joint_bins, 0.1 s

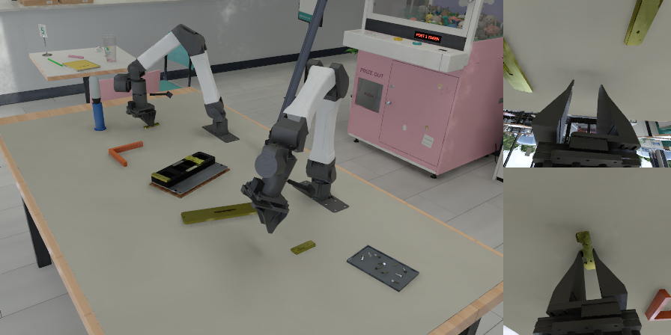R joints -39 16 111 53 90 -48, 270 -513 13, 1 1 -100, -16 99 0, 19. L joints -24 1 117 43 75 -35, 355 414 64, 40 -10 -91, 23 97 0, 42. Camera 965 1171 723, -52 -72 -45, -82 58 3

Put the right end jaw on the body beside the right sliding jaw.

128 128 128 128 128 128 30 115 124 134 127 127 125 143
